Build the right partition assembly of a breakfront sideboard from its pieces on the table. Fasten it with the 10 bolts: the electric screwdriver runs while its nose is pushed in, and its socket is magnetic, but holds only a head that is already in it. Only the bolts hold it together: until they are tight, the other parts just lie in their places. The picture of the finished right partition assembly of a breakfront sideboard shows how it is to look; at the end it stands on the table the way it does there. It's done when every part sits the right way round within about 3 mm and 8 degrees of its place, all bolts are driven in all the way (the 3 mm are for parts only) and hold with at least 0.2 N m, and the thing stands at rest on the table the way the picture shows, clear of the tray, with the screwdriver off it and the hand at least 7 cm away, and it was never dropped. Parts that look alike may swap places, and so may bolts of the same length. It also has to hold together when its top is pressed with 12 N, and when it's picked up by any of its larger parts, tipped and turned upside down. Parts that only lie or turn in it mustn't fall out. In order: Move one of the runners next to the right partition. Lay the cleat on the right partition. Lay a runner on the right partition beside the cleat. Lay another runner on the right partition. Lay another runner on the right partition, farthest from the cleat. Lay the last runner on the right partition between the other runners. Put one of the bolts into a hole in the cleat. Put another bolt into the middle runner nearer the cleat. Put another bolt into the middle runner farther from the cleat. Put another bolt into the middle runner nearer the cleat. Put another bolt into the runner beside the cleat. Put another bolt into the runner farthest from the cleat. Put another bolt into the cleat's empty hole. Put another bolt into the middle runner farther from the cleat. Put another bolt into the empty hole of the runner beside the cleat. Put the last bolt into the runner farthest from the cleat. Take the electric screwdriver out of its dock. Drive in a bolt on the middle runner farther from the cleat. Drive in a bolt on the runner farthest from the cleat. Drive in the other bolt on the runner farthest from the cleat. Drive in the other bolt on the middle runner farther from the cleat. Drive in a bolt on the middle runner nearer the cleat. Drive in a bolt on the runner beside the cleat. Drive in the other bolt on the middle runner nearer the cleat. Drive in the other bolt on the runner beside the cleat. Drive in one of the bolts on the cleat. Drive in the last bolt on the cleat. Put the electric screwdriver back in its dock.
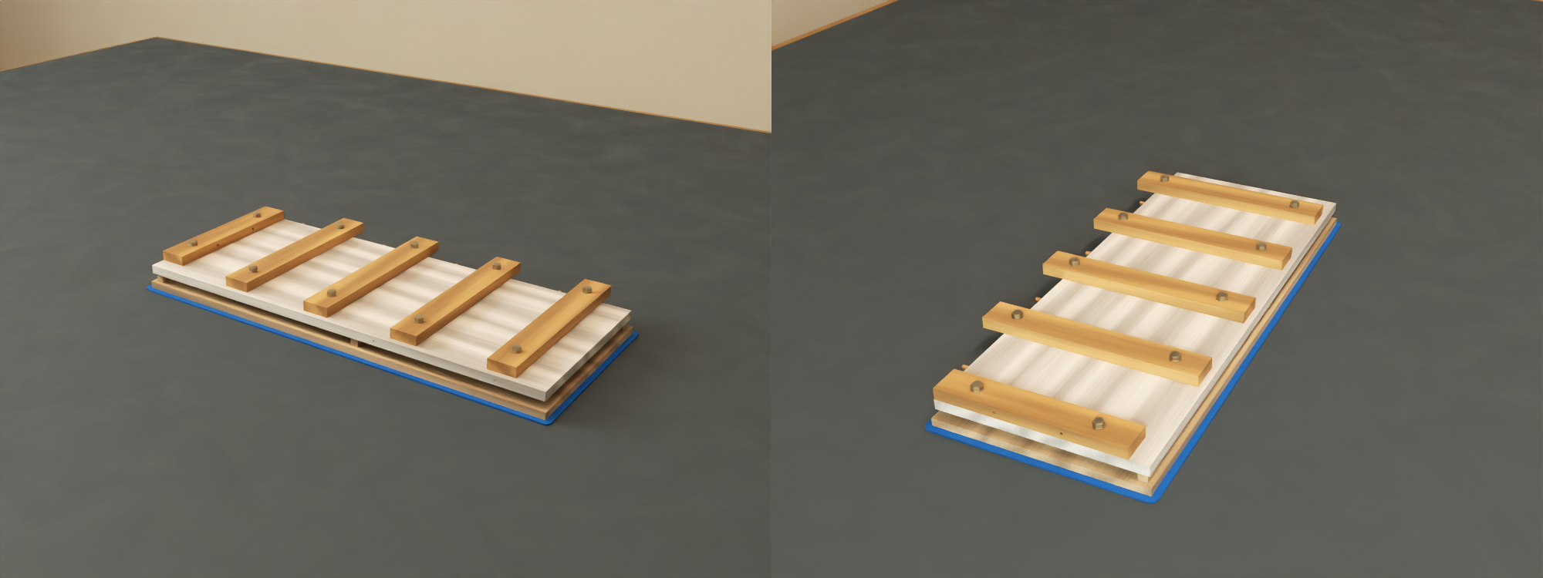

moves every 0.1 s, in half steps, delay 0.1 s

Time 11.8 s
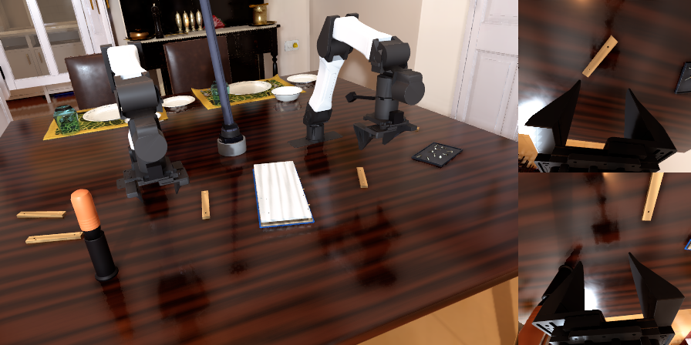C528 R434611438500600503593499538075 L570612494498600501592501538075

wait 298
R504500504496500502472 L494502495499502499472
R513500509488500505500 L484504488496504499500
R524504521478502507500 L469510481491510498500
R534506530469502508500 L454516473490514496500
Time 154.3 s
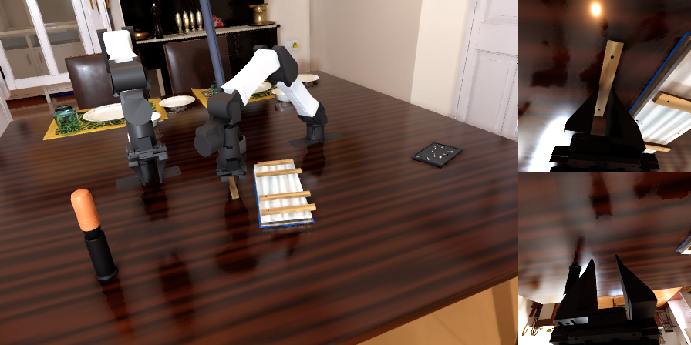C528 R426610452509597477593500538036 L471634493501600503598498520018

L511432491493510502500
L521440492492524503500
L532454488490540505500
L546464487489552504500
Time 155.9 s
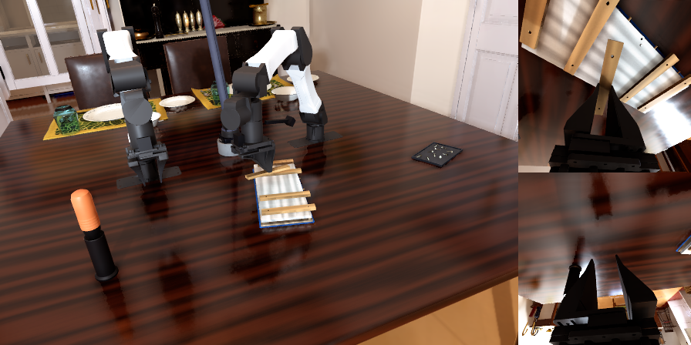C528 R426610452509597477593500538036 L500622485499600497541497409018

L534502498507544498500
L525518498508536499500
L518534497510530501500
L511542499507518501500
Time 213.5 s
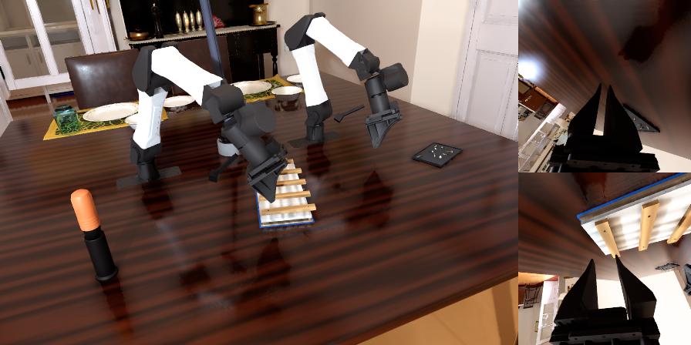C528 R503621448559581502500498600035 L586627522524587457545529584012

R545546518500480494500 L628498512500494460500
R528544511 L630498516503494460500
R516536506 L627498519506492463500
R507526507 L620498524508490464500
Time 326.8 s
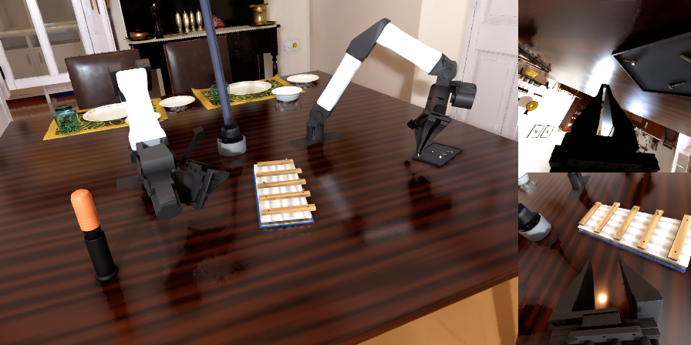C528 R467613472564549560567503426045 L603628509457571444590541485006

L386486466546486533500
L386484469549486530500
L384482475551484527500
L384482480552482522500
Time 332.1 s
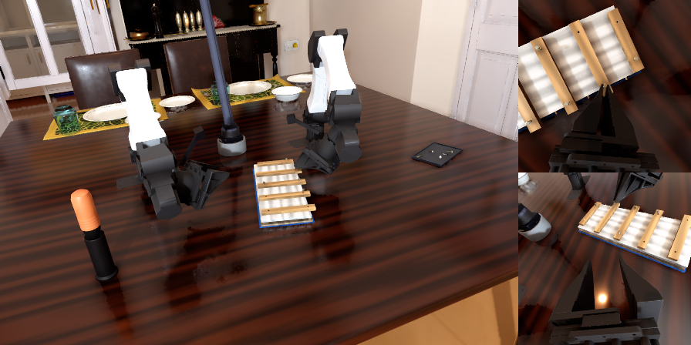C528 R467613472564549560567503426045 L517628502452583529552501585006

L497508500500502500500
hold
hold
hold
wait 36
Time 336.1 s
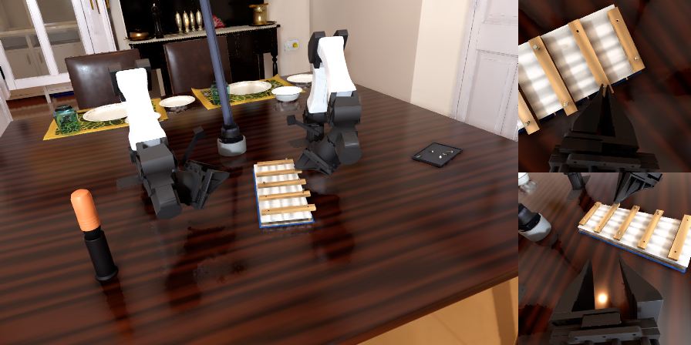C528 R467613472564549560567503426045 L517628502452583529552501585006

hold
hold
hold
hold
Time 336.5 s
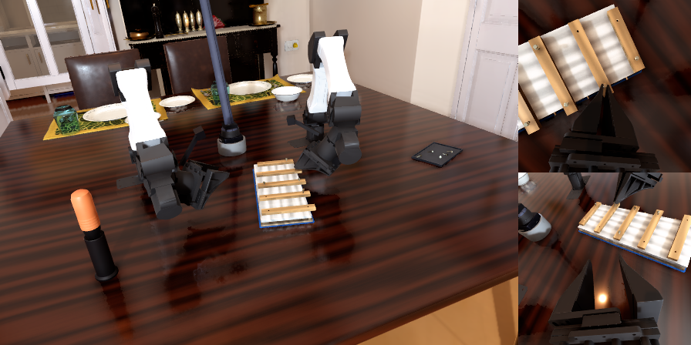C528 R467613472564549560567503426045 L517628502452583529552501585006

hold
hold
hold
hold
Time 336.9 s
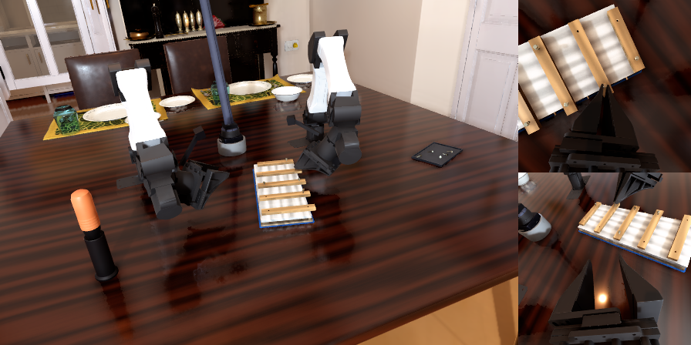C528 R467613472564549560567503426045 L517628502452583529552501585006

hold
hold
hold
hold
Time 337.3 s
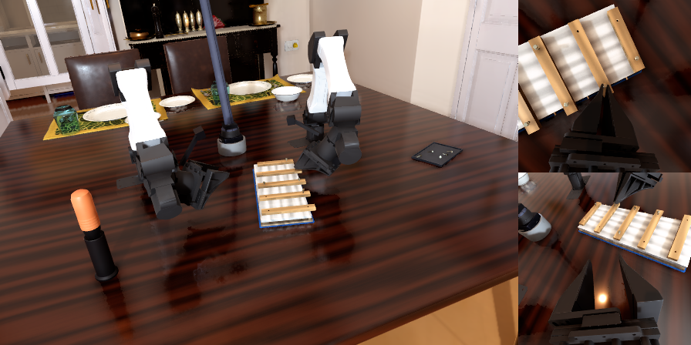C528 R467613472564549560567503426045 L517628502452583529552501585006

R500498500503502500500
hold
hold
hold
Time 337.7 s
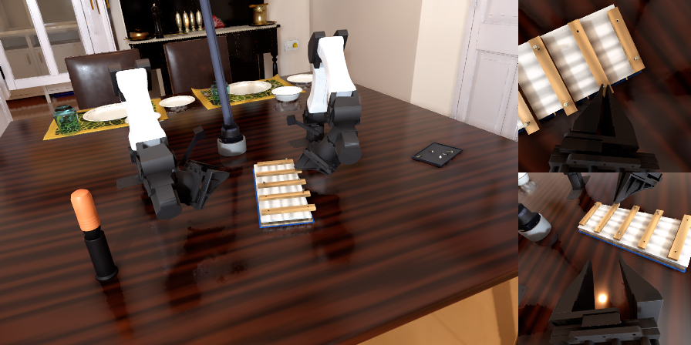C528 R467613472564549560567503426045 L517628502452583529552501585006

hold
L500504500497504497500
L500504500496506496500
hold
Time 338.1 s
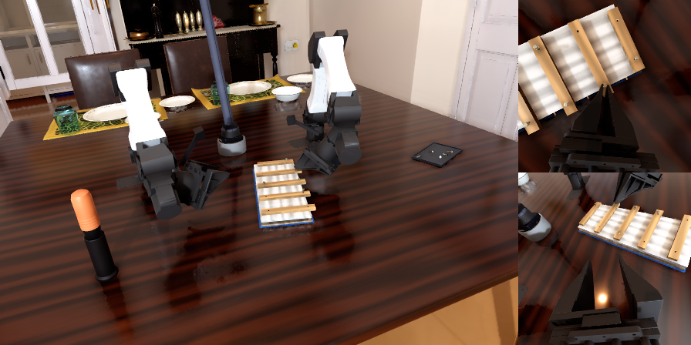C528 R467613472564549560567503426045 L517628502452583529552501585006

L499504499496506499515
L500502497496506499508
L501502499
hold
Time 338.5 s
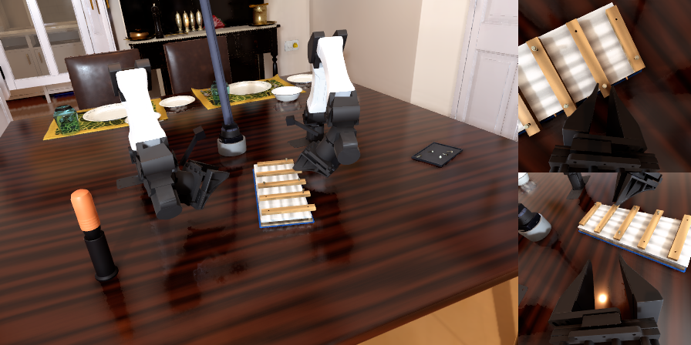C528 R467613472564549560567503426045 L517628502453584529554501584014

L503492497499500499500
L507472495499496499500
L514454493496498499500
L528446490490504499500
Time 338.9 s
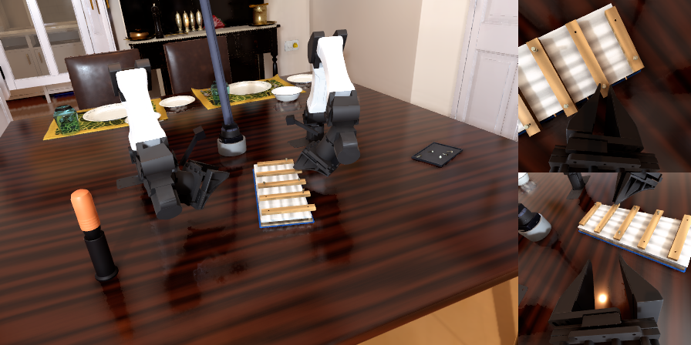C528 R467613472564549560567503426045 L517626502453583529553500585014

L549464487484514497500
L576494487480524496500
L596514488476532494500
L610522490476536494500
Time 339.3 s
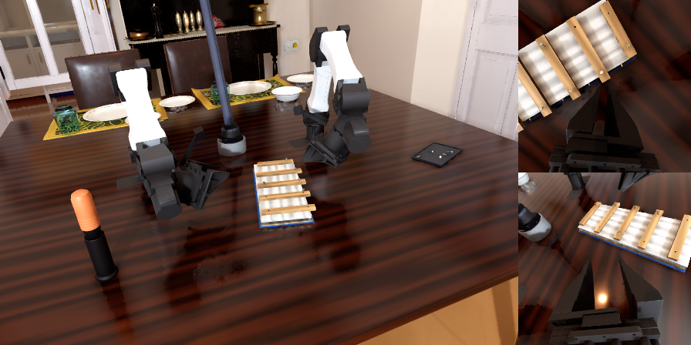C528 R467613472564549560567503426045 L527622499457587524562509578014

L617524491477538493503
L620526491477538490500
L622524495478538489496
L622522501481538488500
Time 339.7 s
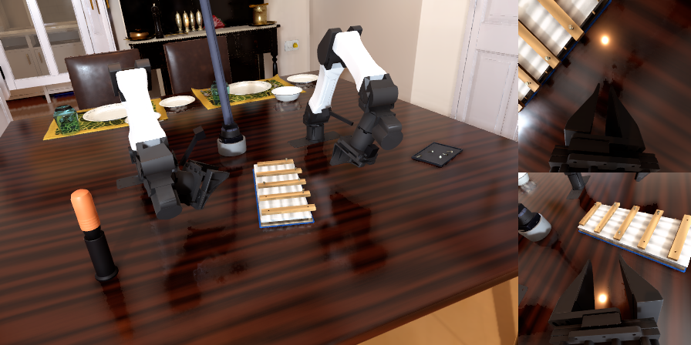C528 R467613472564549560567503426045 L549626498467593518580517557017

L622518504485538487500
L624518508488538487500
L623516512489538488500
L623516518491538489500
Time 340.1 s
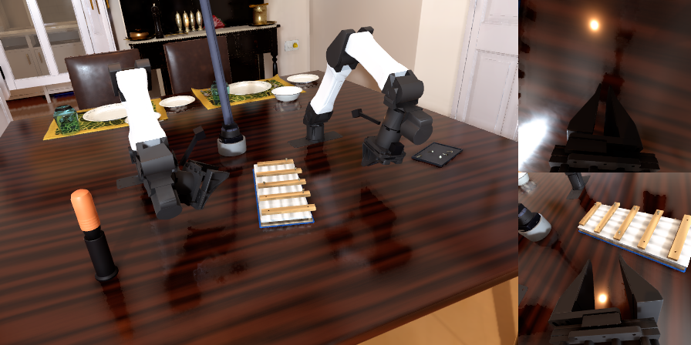C528 R467613472564549560567503426045 L572628499478596516593516533013

L625512522494538489500
L623510526496536489500
L621506529499536489500
L618504535502536489500
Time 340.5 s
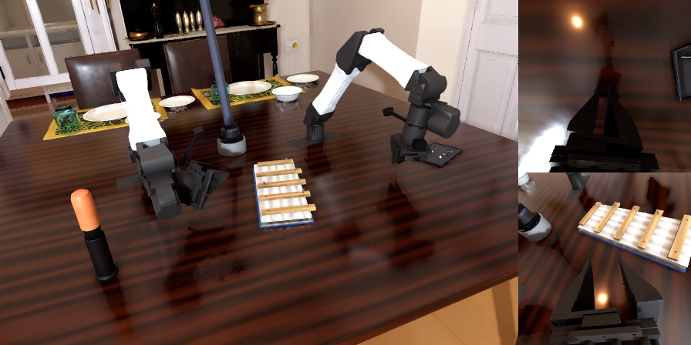C528 R467613472564549560567503426045 L595629504489598516599510508013

L614502540504536490500
L608502544505534491500
L600502543507532493500
L589502541508528494500
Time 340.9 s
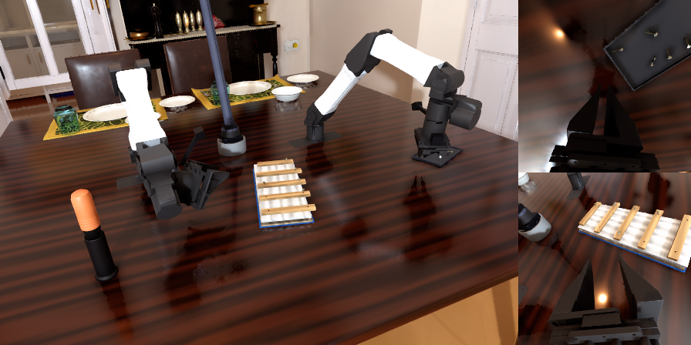C528 R467613472564549560567503426045 L615629512499598519599504484013

L575510536508524494500
L557522532508518497500
L540532524508512499500
L522538517
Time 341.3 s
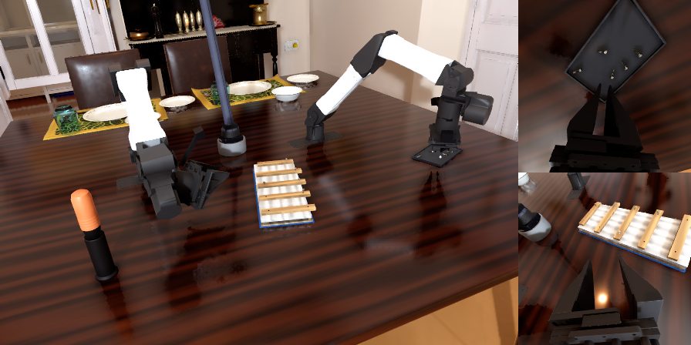C528 R467613472564549560567503426045 L627630518504597523595503470013

L512532511503504500500
L506522508
L503514508
hold
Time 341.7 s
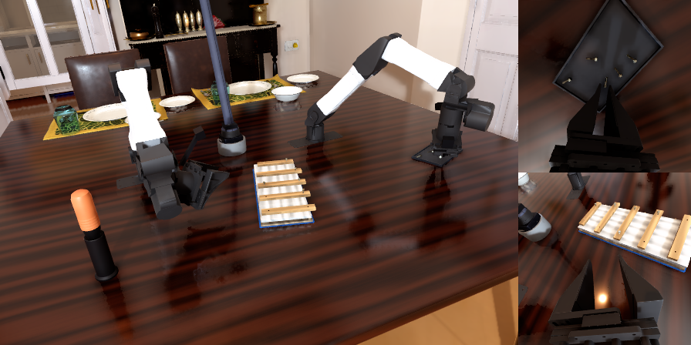C528 R467613472564549560567503426045 L629634519505597523595503468013

hold
hold
hold
hold
hold
hold
L505508507503500500500
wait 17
L504508504
L506510502501498499500
L506512502503496497500
L506516502
L506518502
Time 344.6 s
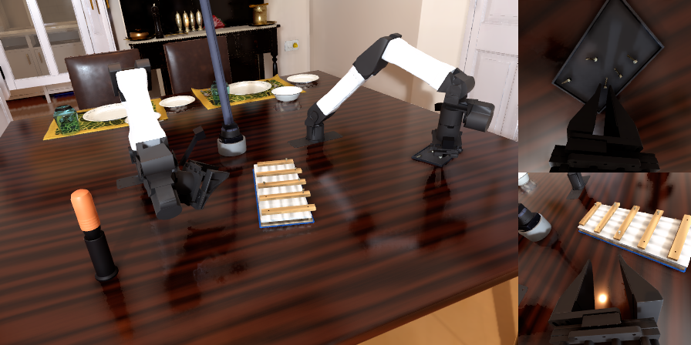C528 R467613472564549560567503426045 L629635519505597524595503469013

L503516500503498500500
L503514503
hold
hold
hold
L504512501
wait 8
L504512501501498499487
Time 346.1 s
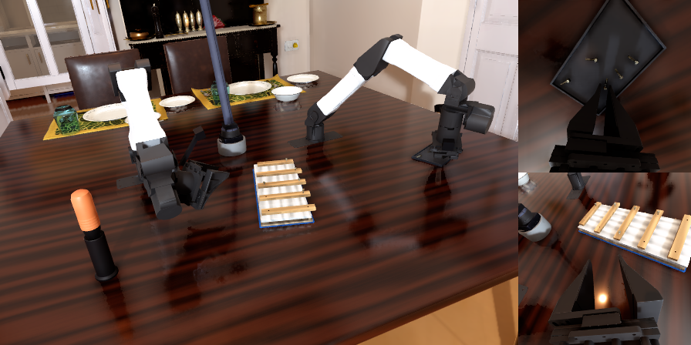C528 R467613472564549560567503426045 L629635519505597524595503469013

hold
hold
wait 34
L503502503
L504474504500498497500
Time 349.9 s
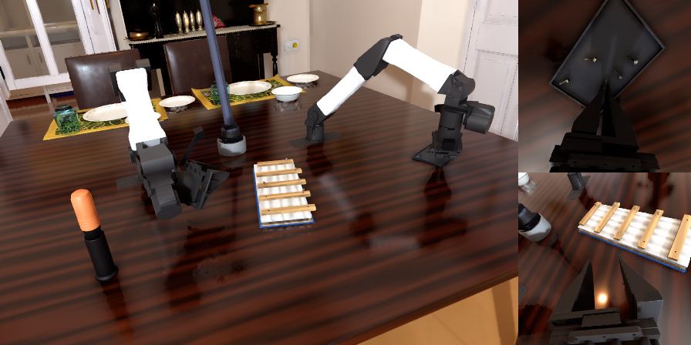C528 R467613472564548560567503426045 L629635519505597524595502470006

L500450497496498496500
L487442481490504499500
L468446464483510504500
L447462445476514506500
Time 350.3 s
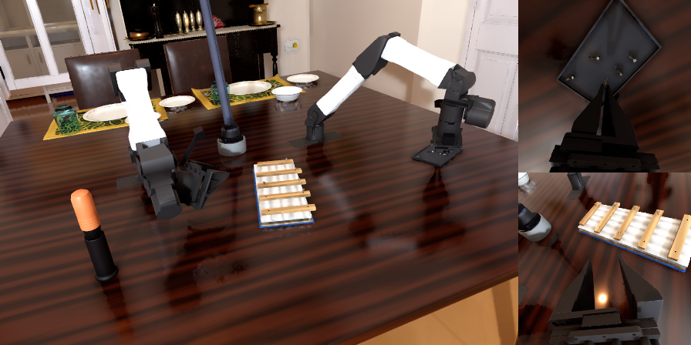C528 R467613472564548560567503426045 L626630516503598521594504467006

L424478435471518509500
L404490437470520513500
L396492440470522519500
L392492442469524520500
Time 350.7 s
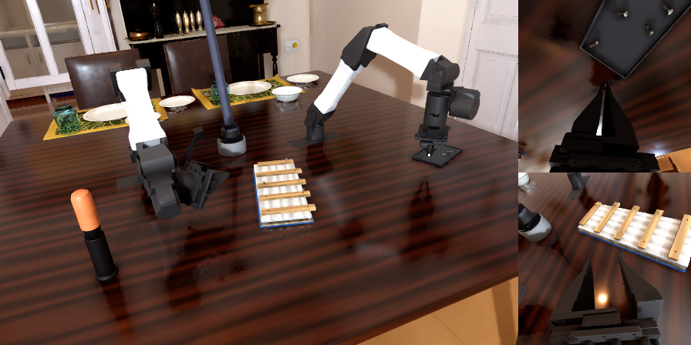C528 R467613472564548560567503426045 L610628504496600502589504455006

L392492444467524519500
L390490443467524519500
L392490442469524520500
L391490439470526522500
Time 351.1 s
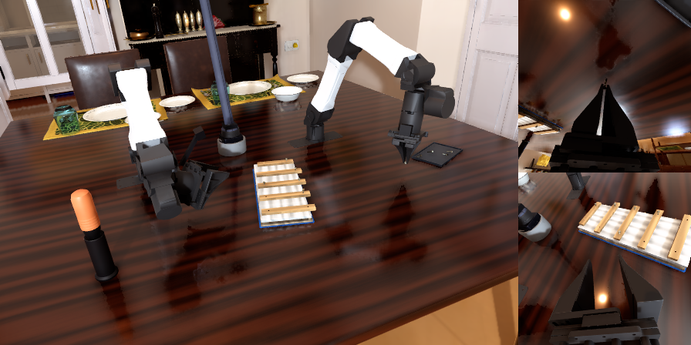C528 R467613472564548560567503426045 L589628494481597484581506442006

L391490439469526523500
L392488434470528525500
L395488434472528526500
L398492428473526527500
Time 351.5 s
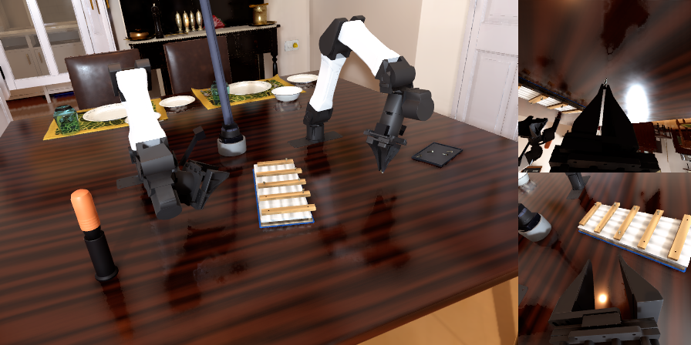C528 R467613472564548560567503426045 L569627481462588472569507428006

L400494425476526527500
L402498427478526528500
L403496425479526530500
L402494424480526528500
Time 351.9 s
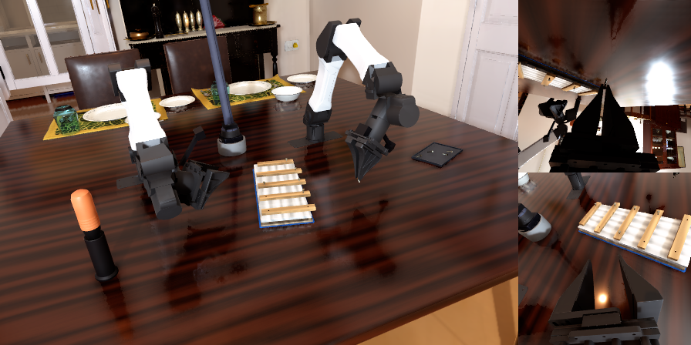C528 R467613472564548560567503426045 L550625468441574468555507416006

L400492425479526527500
L401492431480526528500
L406494441483524528500
L413494447486522525500
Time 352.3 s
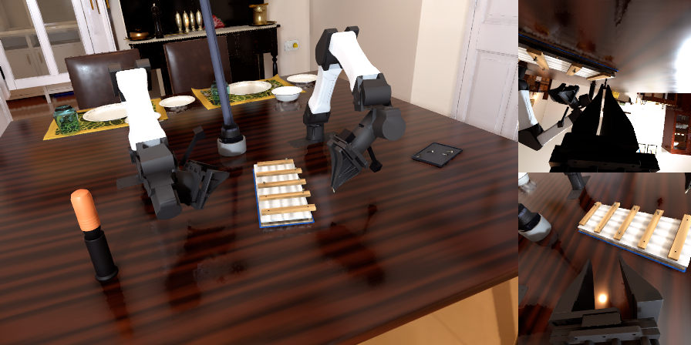C528 R467613472564548560567503426045 L532623456424559471539506408006

L424500459487520521500
L437508466490516518500
L452520479492512515500
L471532490498508509500
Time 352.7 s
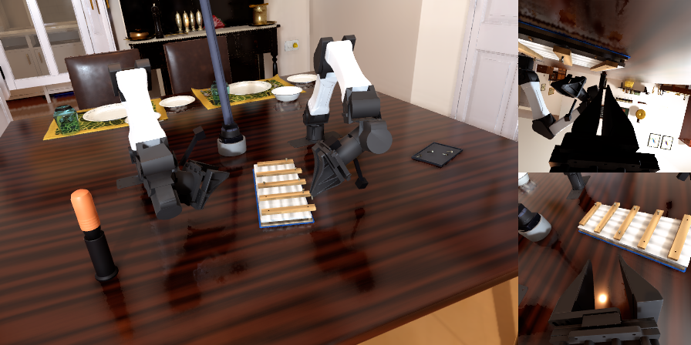C528 R467613472564548560567503426045 L520624450415548476529504404006

L484534500
L489528504
hold
L492514503
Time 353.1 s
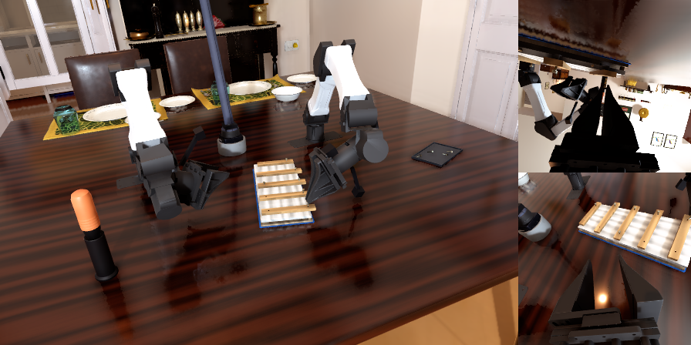C528 R467613472564548560567503426045 L519627450415547477528503404006

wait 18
L493512505503502503500
hold
hold
hold
hold
hold
L496508502504500501500
L499504501505498497500
L499504501507496495500
L499504501
L497510500505498497500
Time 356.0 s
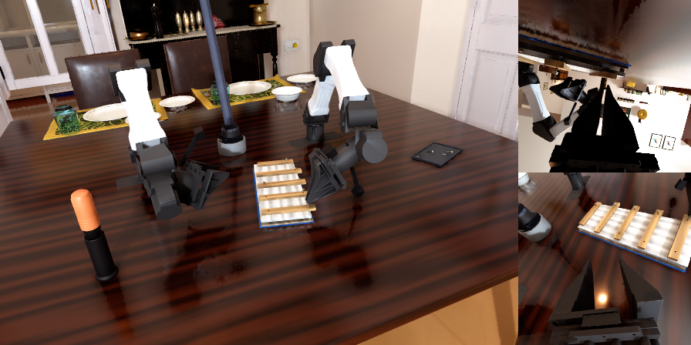C528 R467613472564548560567503426045 L519627450416549477530506405006

L497516503505500497500
L497518503504500498500
hold
hold
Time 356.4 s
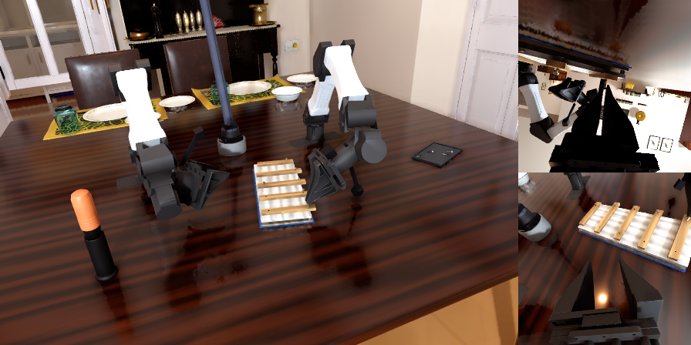C528 R467613472564548560567503426045 L519628450416549477530506405006

hold
hold
hold
hold
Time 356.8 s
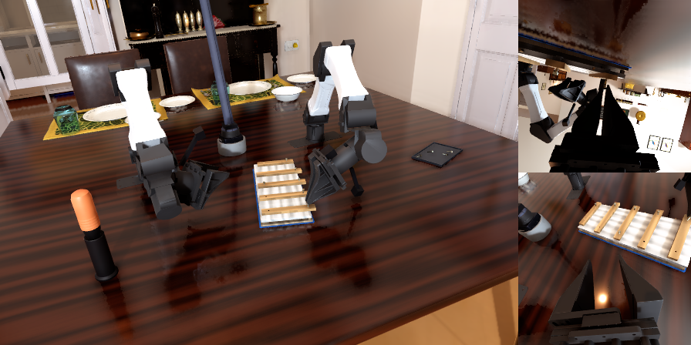C528 R467613472564548560567503426045 L519628450416549477530506405006

hold
hold
hold
hold
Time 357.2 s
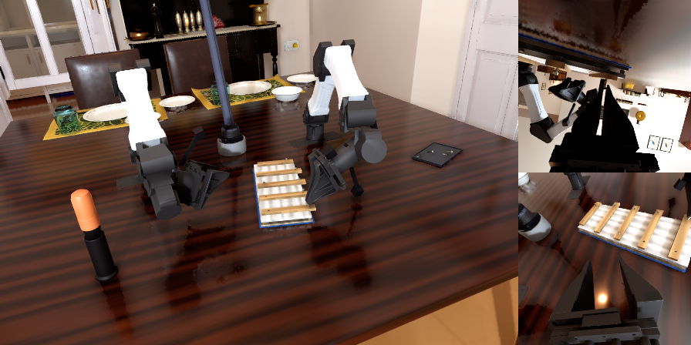C528 R467613472564548560567503426045 L519628450416549477530506405006

hold
hold
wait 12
L497520503506500500500
L497522503
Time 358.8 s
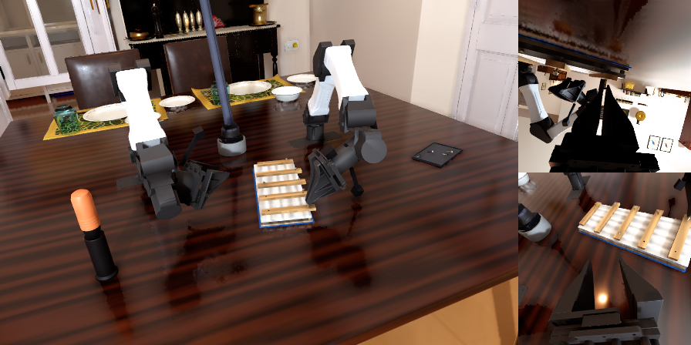C528 R467613472564548560567503426045 L519628450416549477530506405006

hold
hold
hold
hold
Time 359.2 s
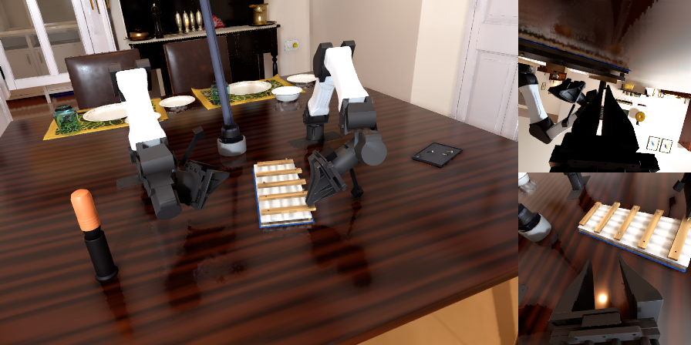C528 R467613472564548560567503426045 L519629451416550477530507405006

hold
hold
hold
hold
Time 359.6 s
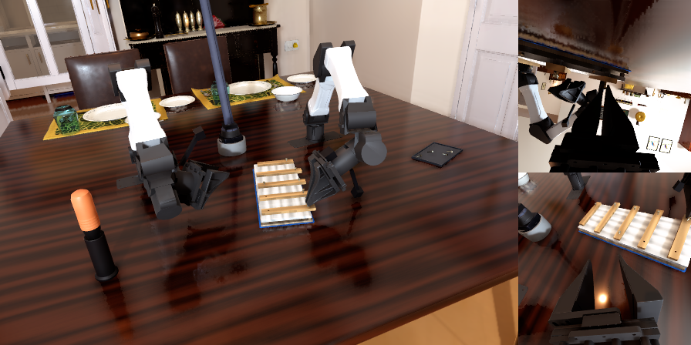C528 R467613472564548560567504426045 L519629451416550477530507405006

hold
hold
hold
hold
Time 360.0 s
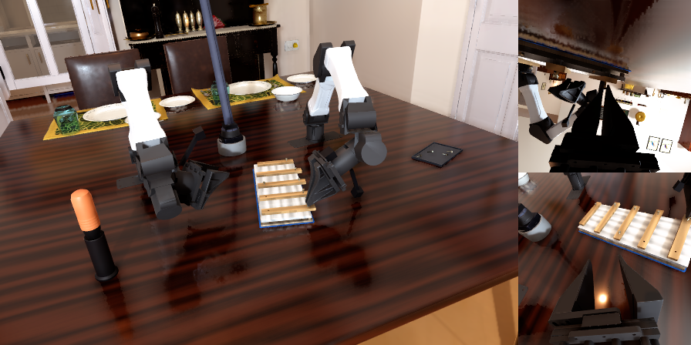C528 R467613472564548560567504426045 L519629451416550477530507405006

hold
hold
hold
hold
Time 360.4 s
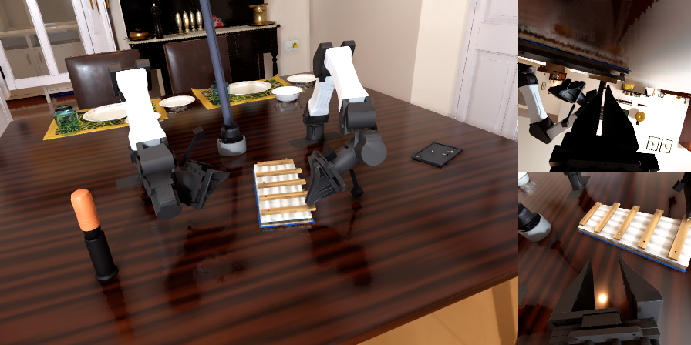C528 R467613472564548560567504426045 L519629451416550477530507405006

hold
hold
hold
hold
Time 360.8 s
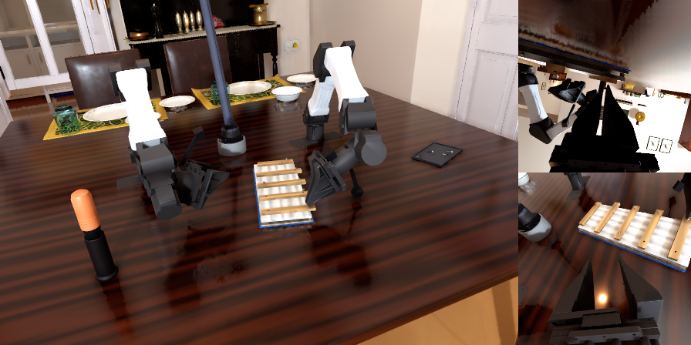C528 R467613472564548560567504426045 L519629451416550477530507405006

hold
hold
hold
hold
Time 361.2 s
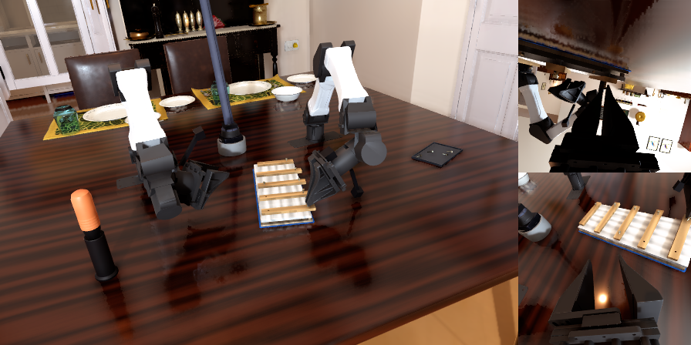C528 R467613472564548560567504426045 L519629451416550477530507405006

hold
hold
hold
hold
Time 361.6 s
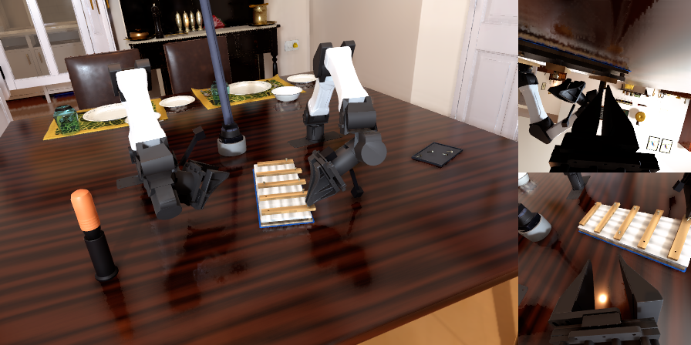C528 R467613472564548560567504426045 L519629451416550477530507405006

hold
hold
hold
hold
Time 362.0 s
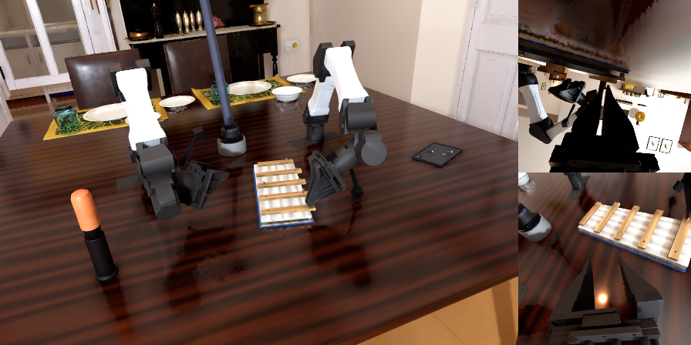C528 R467613472564548560567504426045 L519629451416550477530507405006

hold
hold
hold
hold
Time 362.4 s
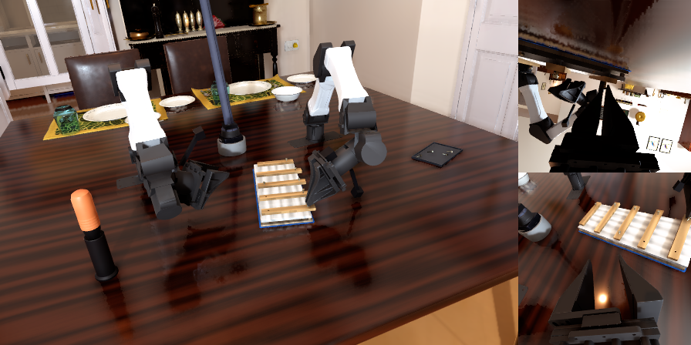C528 R467613472564548560567504426045 L519629451416550477530507405006

hold
hold
hold
hold
